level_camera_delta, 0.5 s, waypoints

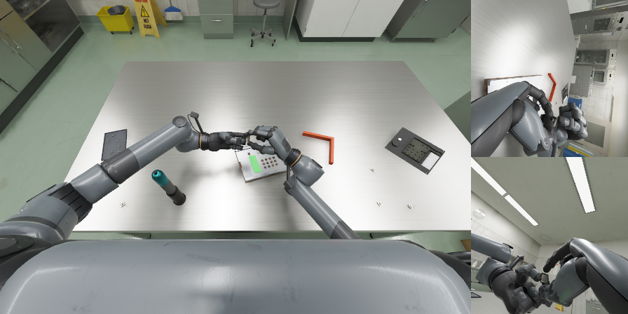R 51 489 356, -85 34 40, -16 -89 42, 11, tips 16 27 124, 25 66 125, 6 44 75, -13 40 67. L 40 495 351, 85 -34 -40, -52 -66 -54, 0, tips 17 -37 108, 25 -56 109, 6 -45 64, -14 -43 56. Base. Head 0 60. Camera 648, 0 87 50, 100 0 0

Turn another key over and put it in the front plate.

R500500500500500500489t500508500i499490499m500500500r500500500 L500500500t502495497i500504497m500500500r500500500 E499500
